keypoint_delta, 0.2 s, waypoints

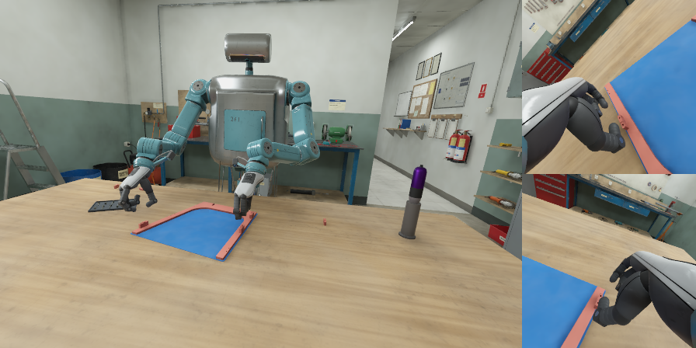R -349 294 671, 31 93 -21, -47 -4 -88, 21, tips 17 22 107, 17 72 108, 6 44 74. L -43 299 664, -2 100 -1, 25 2 97, 21, tips 17 -21 106, 17 -72 108, 6 -44 74. Base. Camera 353, 1 24 97, 100 -4 0

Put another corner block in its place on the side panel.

R500500500502500504498500496t500500500i500500500m500500500 L500500500501500504499500496t500500500i500500500m500500500 B493505500
